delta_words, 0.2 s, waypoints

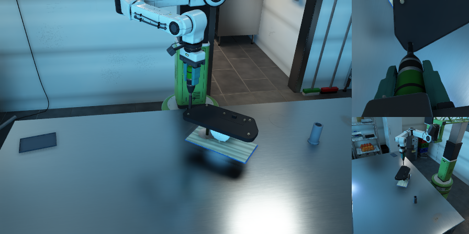R 62 555 1111, 0 100 0, 60 0 -80, 36. Base. Camera 844, 0 55 84, 100 0 0

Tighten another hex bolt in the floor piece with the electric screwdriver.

R right 32 up 14 away 24 tipaway 0 close 36 B500500500
